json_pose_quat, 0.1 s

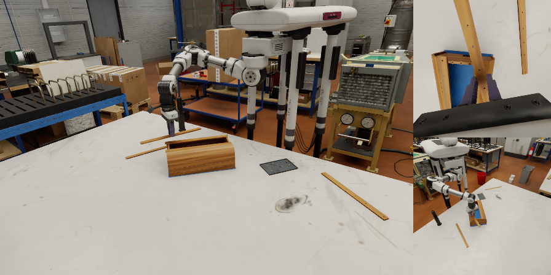R 703 -68 153, 0 0 -100, -9 -100 0, 21. Base. Camera 1156 1006 661, -47 -77 -42, -84 54 -5
{"arm": {"position": [0.703, -0.068, 0.153], "rotation": [0.001, 0.999, -0.047, -0.001], "gripper": 0.021}, "base": [0.000, 0.000, 0.000]}

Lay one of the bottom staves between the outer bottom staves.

{"arm": {"position": [0.698, -0.033, 0.157], "rotation": [0.001, 0.991, -0.136, -0.001], "gripper": 0.017}}
